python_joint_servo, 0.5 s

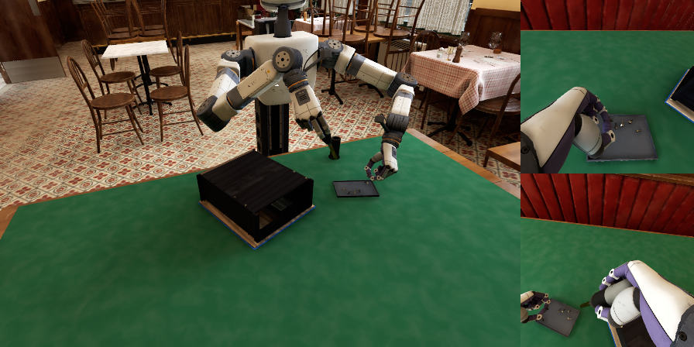R joints 73 27 -45 95 55 -97 76, 623 -88 1045, -4 47 -88, 95 -27 -19, 26, tips 16 22 124, 25 62 125, 6 64 125, -10 43 56, -22 42 51. L joints 60 47 -74 92 76 -38 54, 610 113 816, -14 -65 -75, -99 5 14, 0, tips 18 -39 106, 19 -52 107, 6 -44 64, -10 -42 57, -22 -41 52. Torso joints 621. Base. Camera 1361 -492 1441, -80 22 -55, 29 96 -4
right.servo_j([1.266, 0.475, -0.780, 1.664, 0.959, -1.686, 1.325])
right.gripper.move(0.026)
right.move_thumb(0.016, 0.022, 0.124)
right.move_index(0.025, 0.062, 0.125)
right.move_middle(0.006, 0.064, 0.125)
right.move_ring(-0.010, 0.043, 0.056)
right.move_little(-0.022, 0.042, 0.051)
left.servo_j([1.051, 0.815, -1.284, 1.603, 1.326, -0.668, 0.941])
left.gripper.move(0.000)
left.move_thumb(0.018, -0.039, 0.106)
left.move_index(0.019, -0.052, 0.107)
left.move_middle(0.006, -0.044, 0.064)
left.move_ring(-0.010, -0.042, 0.057)
left.move_little(-0.022, -0.041, 0.052)
torso.move(0.621)
base.move(0.000, 0.000, 0.000)

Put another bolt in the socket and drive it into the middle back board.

right.servo_j([1.224, 0.330, -0.815, 1.664, 0.887, -1.604, 1.495])
right.gripper.move(0.011)
right.move_thumb(0.017, 0.044, 0.118)
right.move_index(0.022, 0.050, 0.122)
right.move_middle(0.006, 0.052, 0.120)
right.move_ring(-0.010, 0.044, 0.055)
right.move_little(-0.021, 0.041, 0.051)
left.servo_j([0.939, 0.811, -1.135, 1.501, 1.784, -0.644, 0.595])
left.gripper.move(0.001)
left.move_thumb(0.018, -0.041, 0.104)
left.move_index(0.020, -0.049, 0.106)
left.move_ring(-0.011, -0.042, 0.058)
left.move_little(-0.021, -0.041, 0.052)
